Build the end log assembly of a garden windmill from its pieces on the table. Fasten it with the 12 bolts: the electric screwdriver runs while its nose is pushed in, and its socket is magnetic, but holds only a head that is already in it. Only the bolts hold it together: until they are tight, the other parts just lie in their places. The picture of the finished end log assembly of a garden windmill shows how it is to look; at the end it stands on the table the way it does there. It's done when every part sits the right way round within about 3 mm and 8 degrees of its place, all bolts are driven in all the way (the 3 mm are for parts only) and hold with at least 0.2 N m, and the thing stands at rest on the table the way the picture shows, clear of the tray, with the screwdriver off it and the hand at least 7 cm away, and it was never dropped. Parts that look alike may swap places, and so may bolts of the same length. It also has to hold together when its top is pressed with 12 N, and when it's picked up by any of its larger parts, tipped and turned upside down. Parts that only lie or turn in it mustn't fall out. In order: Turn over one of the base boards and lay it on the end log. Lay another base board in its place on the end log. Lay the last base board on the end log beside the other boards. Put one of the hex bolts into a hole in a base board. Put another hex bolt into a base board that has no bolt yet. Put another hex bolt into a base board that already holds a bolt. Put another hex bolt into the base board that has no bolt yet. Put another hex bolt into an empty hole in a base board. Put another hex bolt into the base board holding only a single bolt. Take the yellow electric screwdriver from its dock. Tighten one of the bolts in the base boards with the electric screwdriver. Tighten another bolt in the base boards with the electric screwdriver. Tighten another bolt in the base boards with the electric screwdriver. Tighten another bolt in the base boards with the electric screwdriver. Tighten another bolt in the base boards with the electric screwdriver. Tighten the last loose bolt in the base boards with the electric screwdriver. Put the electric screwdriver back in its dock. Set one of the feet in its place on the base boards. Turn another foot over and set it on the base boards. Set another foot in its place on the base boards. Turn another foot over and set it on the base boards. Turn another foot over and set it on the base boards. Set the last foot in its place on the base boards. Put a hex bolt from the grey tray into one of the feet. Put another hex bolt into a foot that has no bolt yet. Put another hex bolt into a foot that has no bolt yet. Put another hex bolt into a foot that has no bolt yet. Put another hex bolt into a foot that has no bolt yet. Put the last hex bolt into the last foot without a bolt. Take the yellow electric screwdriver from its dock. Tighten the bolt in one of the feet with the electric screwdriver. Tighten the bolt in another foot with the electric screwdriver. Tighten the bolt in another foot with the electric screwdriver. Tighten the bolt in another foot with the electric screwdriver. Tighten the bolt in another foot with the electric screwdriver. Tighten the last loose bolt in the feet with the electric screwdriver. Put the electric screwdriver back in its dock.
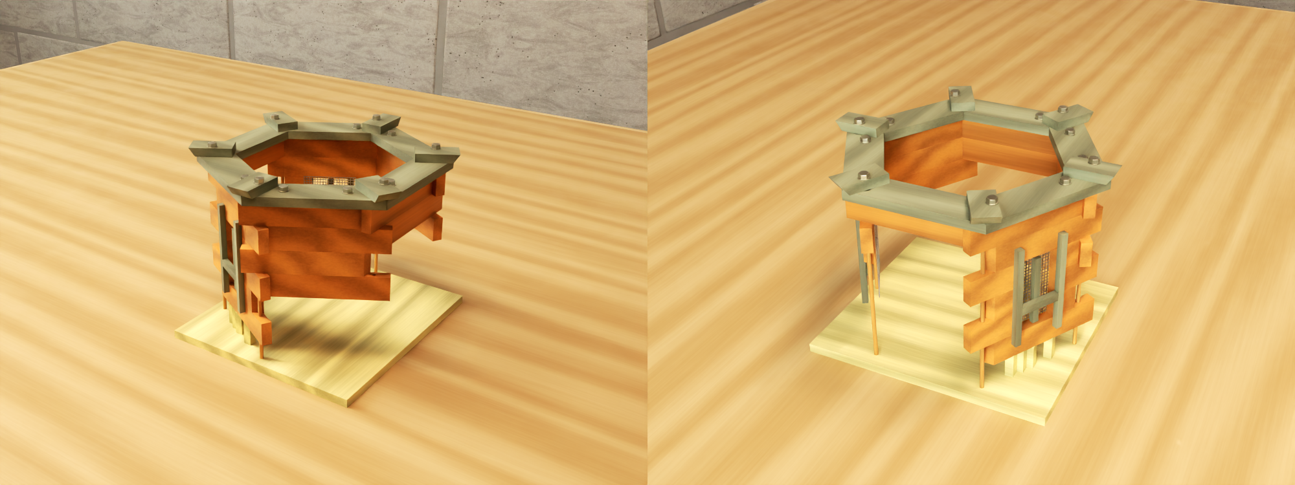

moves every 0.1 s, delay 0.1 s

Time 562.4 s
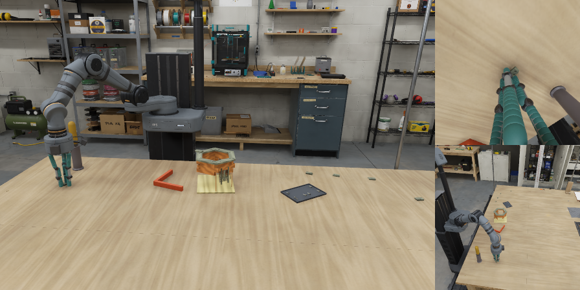C520 R347649547500600499405500532019e370537586

R500500500500500500506
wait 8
R500498500
R501490499
R504483498
R518483494
R532488489
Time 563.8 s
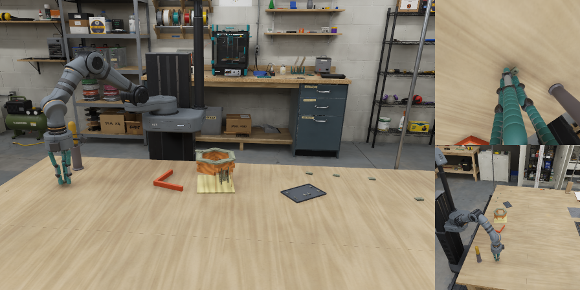C520 R347645547500600499405500532019e371534587

R542494486
R545498485
R546499484
R547500483
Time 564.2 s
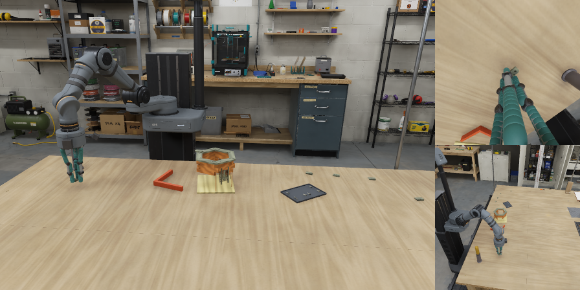C520 R364642541499600499405500532019e382531584

R547500484
R545500486500500498500
R533498490497500491500
R520496493495500484500
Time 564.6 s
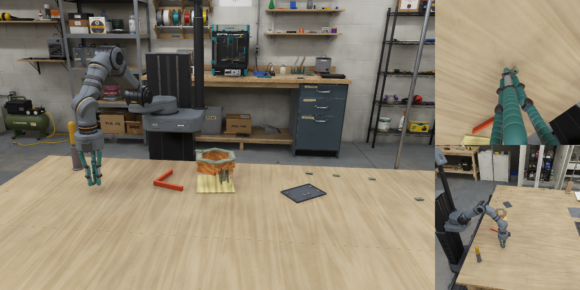C520 R384642534500600500405500532019e394530578

R511494495493500479500
R510494495492500478500
R511494495492500478500
R512494495493500478500
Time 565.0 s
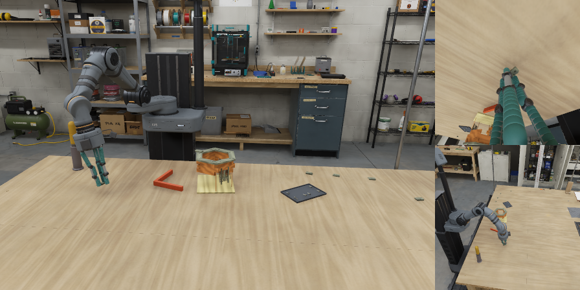C520 R391640531526596491409527531019e387531581

R511495495493500478500
R511496495492501478500
R511496495492501478500
R511496495492500479500
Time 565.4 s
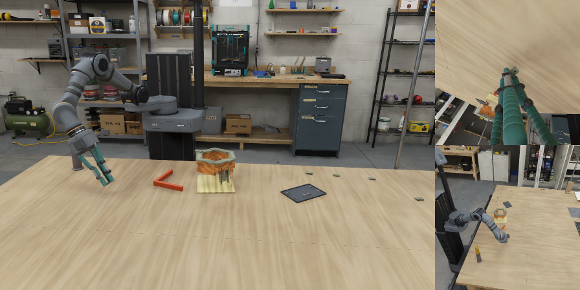C520 R397638529554582482422557527019e376537582

R510497494492500479500
R510499495492501479500
R510504495493501479500
R510510495493501480500
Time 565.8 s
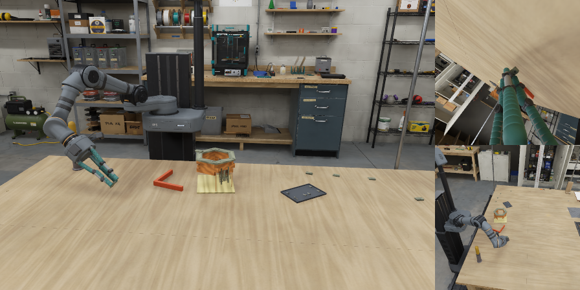C520 R402637527576559474444580519019e366549581

R510512496494501482500
R509510497494501485500
R507508497495500488500
R505507498497500491500
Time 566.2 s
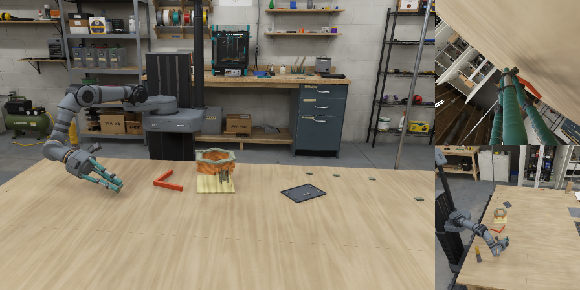C520 R407641525589534469467594511019e360569579

R503504499
R501501500500501499500
hold
hold
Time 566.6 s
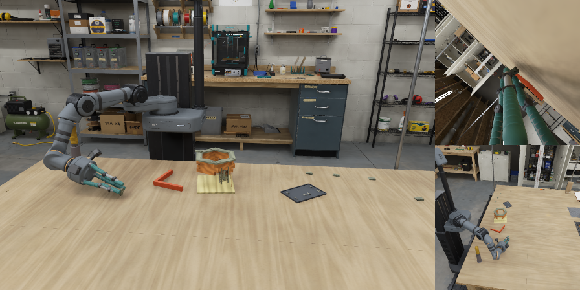C520 R408643525591526468475597508019e360576578

hold
R500501500
R500502501
R500503501
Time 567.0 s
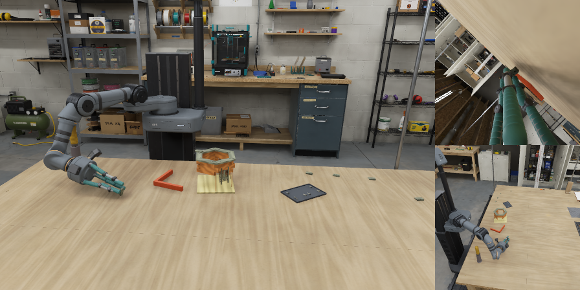C520 R408643525591526468475597508019e360576578

R499503500
R499502499
R500502500
R501502500
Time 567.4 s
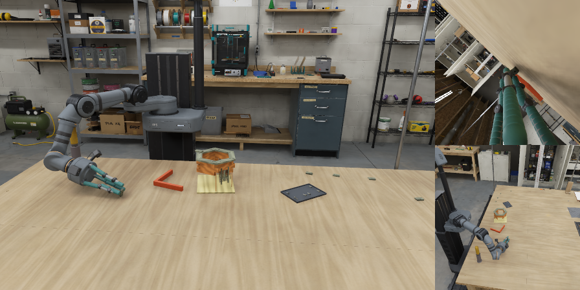C520 R408644525591526468475597508019e360578578

R500502500
R500500500
hold
hold
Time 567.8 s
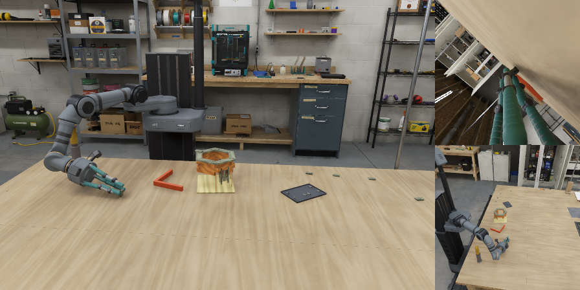C520 R408644525591526468475597508019e360578578

hold
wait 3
R498502501
R495503502
R493503503500500502500
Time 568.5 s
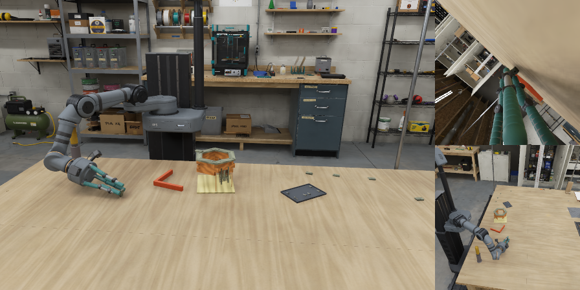C520 R408644525591526468476597508019e360578578

R493503503501500505500
R494503502504500510500
R495502501505499514500
R496501501505499516500
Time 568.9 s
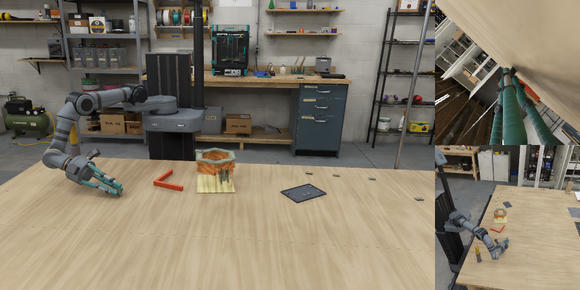C520 R405645526589533469469594511020e359574579

R495501501506500517500
R495501501506500517500
R497501501506499516500
R498503501505499516500
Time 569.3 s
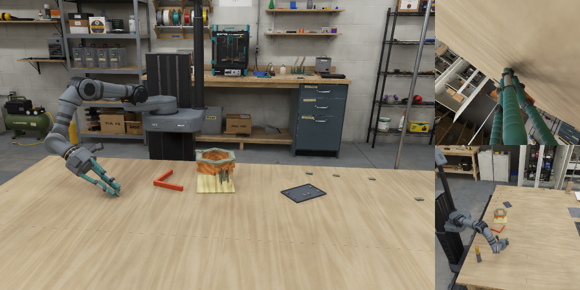C520 R403645526578556472447583518020e364558579

R499504501505500517500
R499504500506500517500
R500504500506500517500
R500504500506499517500
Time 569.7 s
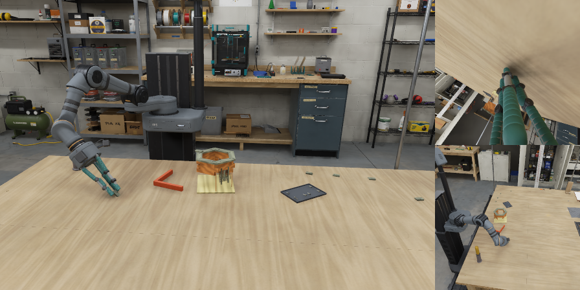C520 R402646527562575478429566524020e373546578

R501502500506500516500
R501503499506500516500
R501504499506500517500
R502504499505499517500
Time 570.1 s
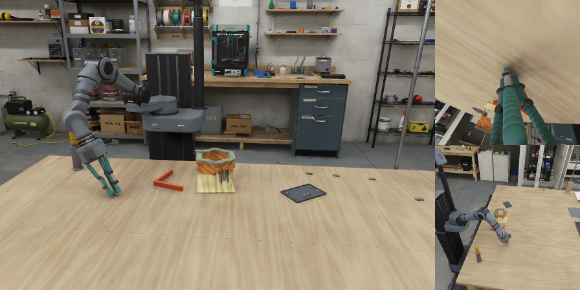C520 R402647527542590485415544529020e384538576

R502503499505500515500
R501502500503500509500
hold
hold
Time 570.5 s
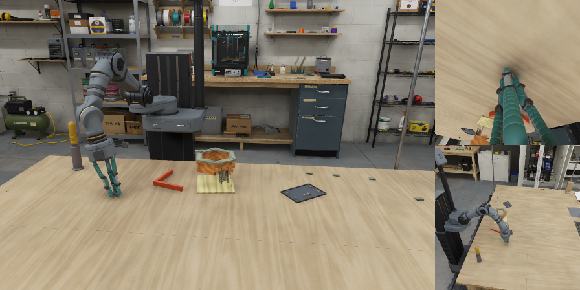C520 R403648526523597491408524531020e395535574

hold
hold
hold
R500500500500500500514
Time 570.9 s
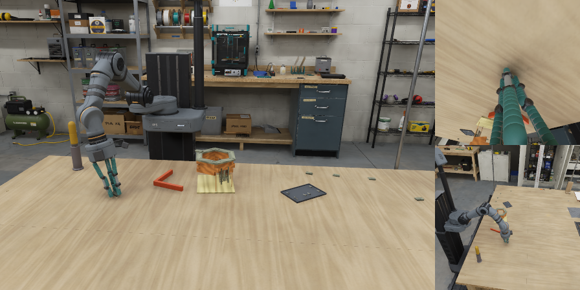C520 R403648526523597491408524531020e395535573

R500500500500500500508
hold
R500501500
hold
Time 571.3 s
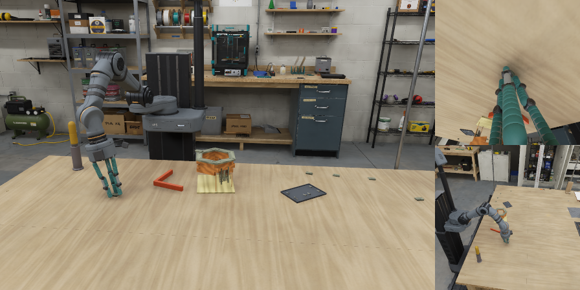C520 R403648526523597491408524531027e395535574

R500499500
R500495500500500500504
R501489500500498500500
R502484500499495501500
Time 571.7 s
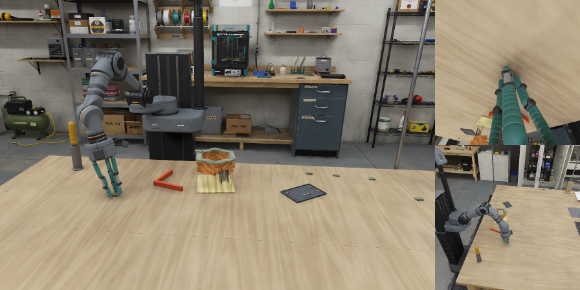C520 R403647526523597491408524531032e395534574

R502488499497484503500
R503494499496472505500
R503498498495465506500
R504498497494462507500
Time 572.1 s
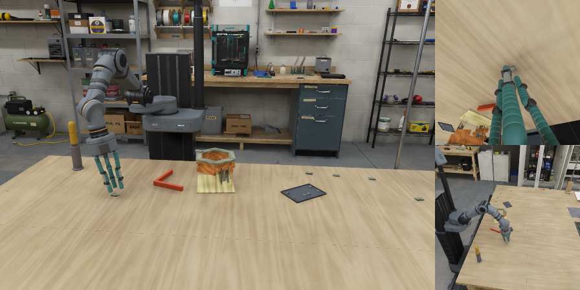C520 R404642526520598493402520501032e397532575

R504498497495461507500
R505499497495461506500
R505501498496461506500
R504501498497460506500
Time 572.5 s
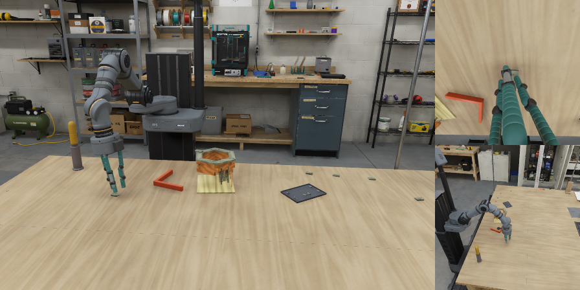C520 R406642525513599495417508444032e401532575

R505500497498460506500
R505500497498461506500
R505500497498461505500
R504500498499463504500
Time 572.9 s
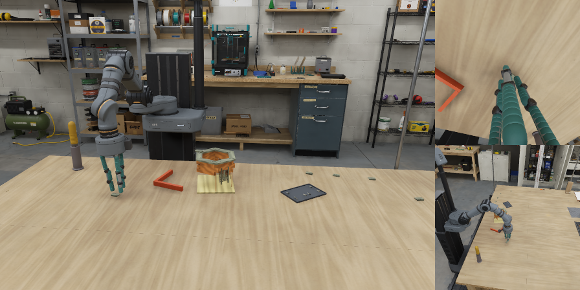C520 R408642524506600498463500407032e405533573

R504500498500468504500
R504500498500473504500
R503500499501479503500
R501500499501485502500
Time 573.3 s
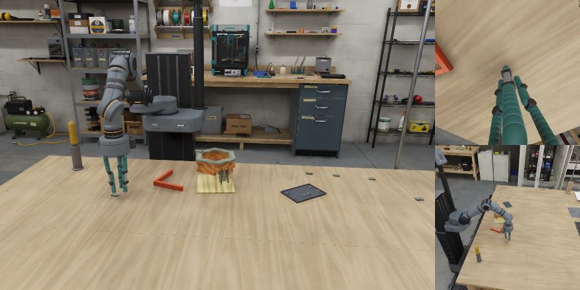C520 R409642523501600499509499400032e408534572

R500501499500492501500
hold
hold
hold
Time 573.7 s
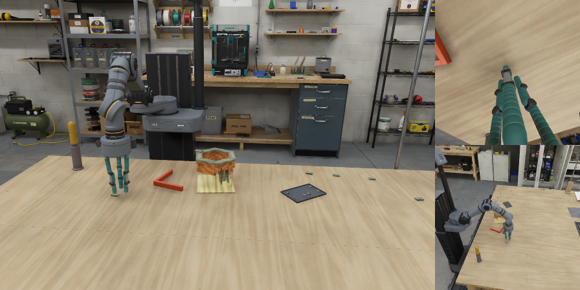C520 R410642523500600500520500402032e409535571

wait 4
R500500501
R495504504500499500500
R490509507500498500500
R490513507
